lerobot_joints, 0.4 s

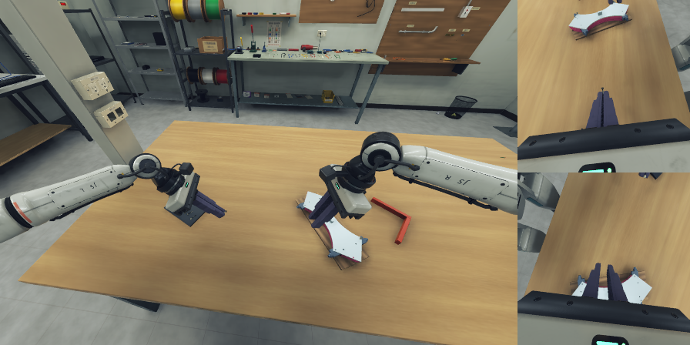R joints 74 53 -79 113 -92 78 -37, 418 -166 120, 0 26 -97, 100 8 2, 16. L joints 62 50 -77 94 -77 60 -54, 473 128 75, 0 -60 -80, -100 -5 4, 2. Torso joints 356. Base. Head 0 44. Camera 152 0 569, 72 0 -69, 0 -100 0
{"right_j1.pos": 73.6, "right_j2.pos": 53.3, "right_j3.pos": -79.4, "right_j4.pos": 112.7, "right_j5.pos": -92.2, "right_j6.pos": 78.5, "right_j7.pos": -37.4, "right_grip.pos": 13, "left_j1.pos": 62.4, "left_j2.pos": 50.4, "left_j3.pos": -76.7, "left_j4.pos": 93.7, "left_j5.pos": -77.1, "left_j6.pos": 60.0, "left_j7.pos": -54.3, "left_grip.pos": 1, "t1.pos": 356.0, "forward.pos": 0.0, "left.pos": 0.0, "turn_left.pos": 0.0, "pan.pos": -0.1, "tilt.pos": 43.9}

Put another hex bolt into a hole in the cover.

{"right_j1.pos": 73.7, "right_j2.pos": 42.7, "right_j3.pos": -79.5, "right_j4.pos": 109.4, "right_j5.pos": -91.8, "right_j6.pos": 72.7, "right_j7.pos": -27.5, "right_grip.pos": 13, "left_j1.pos": 51.3, "left_j2.pos": 47.9, "left_j3.pos": -72.6, "left_j4.pos": 98.1, "left_j5.pos": -68.7, "left_j6.pos": 46.6, "left_j7.pos": -64.1, "left_grip.pos": 0, "t1.pos": 352.3, "forward.pos": 0.0, "left.pos": 0.0, "turn_left.pos": 0.0, "pan.pos": -0.1, "tilt.pos": 43.9}
